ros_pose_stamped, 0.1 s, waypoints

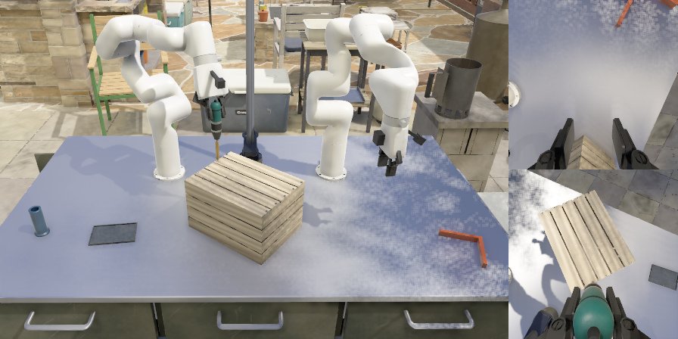R 270 -112 371, 39 18 -90, 44 -90 1, 34. L 401 431 249, 0 0 -100, 98 17 0, 50. Camera 1581 5 976, -85 1 -53, 1 100 0
right_pose: {position: {x: 0.2696, y: -0.1115, z: 0.3709}, orientation: {x: -0.950, y: -0.220, z: -0.217, w: 0.044}}
right_gripper: {position: 0.0337}
left_pose: {position: {x: 0.4012, y: 0.4307, z: 0.2490}, orientation: {x: 0.643, y: 0.766, z: 0.000, w: 0.001}}
left_gripper: {position: 0.0504}

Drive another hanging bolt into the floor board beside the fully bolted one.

right_pose: {position: {x: 0.2696, y: -0.1123, z: 0.3644}, orientation: {x: -0.950, y: -0.218, z: -0.218, w: 0.043}}
right_gripper: {position: 0.0000}
left_pose: {position: {x: 0.4013, y: 0.4304, z: 0.2496}, orientation: {x: 0.638, y: 0.770, z: 0.001, w: -0.001}}
